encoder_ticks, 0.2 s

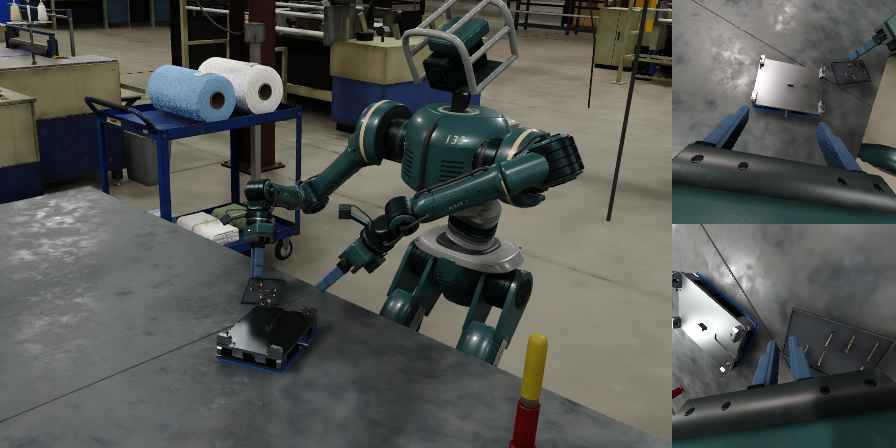R joints 6 44 -4 115 -121 86 46, 433 -287 75, 32 32 -89, -32 -85 -42, 15. L joints -65 144 51 100 132 -26 -35, 518 60 208, 24 -62 -74, -94 -35 0, 90. Torso joints 374. Base. Camera 1496 991 816, -68 -65 -34, -70 72 3
2121,2544,1999,3351,666,3022,2568,15,1308,3687,2630,3189,3552,1756,1654,90,374,0,0,2048

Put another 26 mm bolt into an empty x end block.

2182,2547,1970,3285,691,3128,2670,12,1308,3686,2630,3189,3552,1756,1653,90,374,0,0,2048
